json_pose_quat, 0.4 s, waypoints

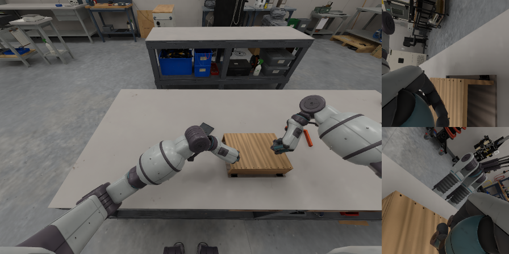R 517 -412 132, 16 38 -91, -91 41 1, 0, tips 47 77 128, 30 53 81, 7 50 80. L 501 -198 127, 56 -41 -72, 59 81 -1, 0, tips 25 -51 132, 28 -67 134, 9 -54 85. Base. Head 0 50. Camera 176 0 708, 64 0 -77, 0 -100 0
{"right": {"position": [0.517, -0.412, 0.132], "rotation": [0.172, -0.532, 0.821, 0.120], "gripper": 0.000, "thumb": [0.047, 0.077, 0.128], "index": [0.030, 0.053, 0.081], "middle": [0.007, 0.050, 0.080]}, "left": {"position": [0.501, -0.198, 0.127], "rotation": [0.355, 0.284, 0.883, -0.119], "gripper": 0.000, "thumb": [0.025, -0.051, 0.132], "index": [0.028, -0.067, 0.134], "middle": [0.009, -0.054, 0.085]}, "base": [0.000, 0.000, 0.000], "head": [-0.001, 0.874]}

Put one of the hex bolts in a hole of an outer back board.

{"right": {"thumb": [0.047, 0.080, 0.126], "index": [0.030, 0.052, 0.081], "middle": [0.007, 0.050, 0.081]}, "left": {"position": [0.448, -0.279, 0.143], "rotation": [0.440, 0.277, 0.843, -0.141], "index": [0.027, -0.067, 0.134]}}
